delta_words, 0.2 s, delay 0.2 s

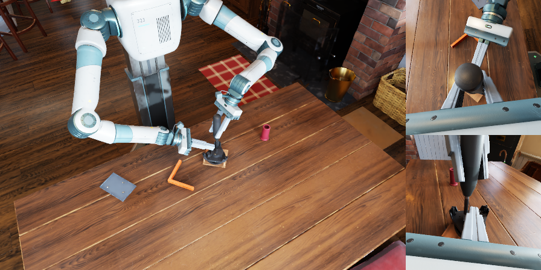R 24 1115 901, 90 43 7, 8 1 -100, 0. L 40 1030 918, -41 87 -28, -57 1 82, 37. Base. Camera 1220, -1 75 66, 100 2 0

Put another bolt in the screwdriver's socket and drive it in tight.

R right 22 down 12 away 1 tipaway 0 L down 3 away 1 tipaway 0 close 37 B500500500
